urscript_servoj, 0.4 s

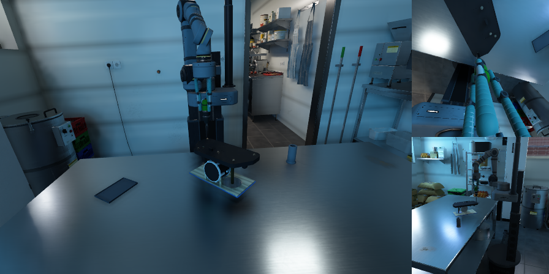R joints 24 -42 -7 138 -16 58 -60, 387 -6 298, -1 -1 -100, 88 -47 -1, 35. Torso joints 813. Base. Camera 1292 -33 512, -93 2 -37, 4 100 -5
servoj([0.4217, -0.7336, -0.1292, 2.4160, -0.2745, 1.0128, -1.0431])
rq_move(185)
set_torso([0.813])
set_base([0.000, 0.000, 0.0000])

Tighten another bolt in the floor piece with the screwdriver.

servoj([0.4524, -0.7755, -0.1055, 2.4188, -0.2591, 0.9781, -1.0253])
rq_move(255)
